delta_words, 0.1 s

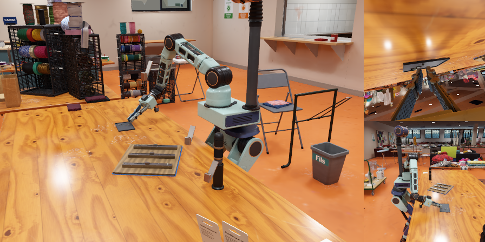R -312 581 1834, -61 50 -62, 71 0 -70, 13. Base. Camera 620, -1 31 95, 100 2 0

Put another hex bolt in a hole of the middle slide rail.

R left 5 down 5 near 5 close 1 B500500500
